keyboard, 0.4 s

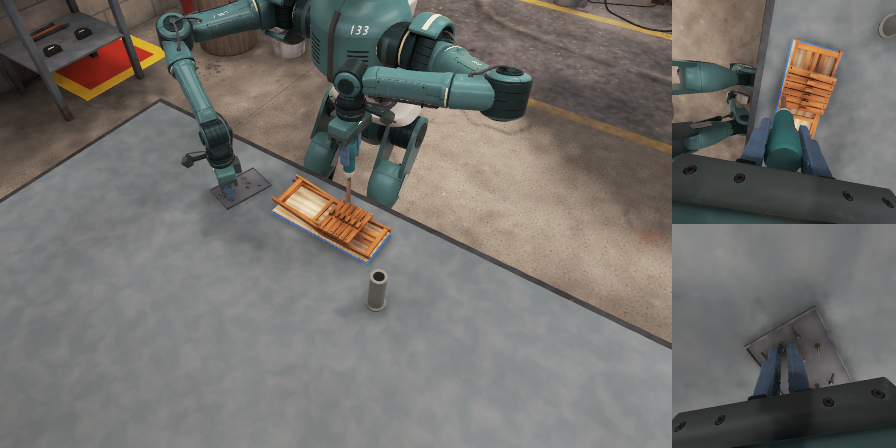R -297 929 902, 0 100 0, -38 0 93, 10. L 34 734 839, 1 100 0, -56 1 -83, 34. Base. Camera 1704, 0 76 65, 100 0 0

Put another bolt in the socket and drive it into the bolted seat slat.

L> f1 x34
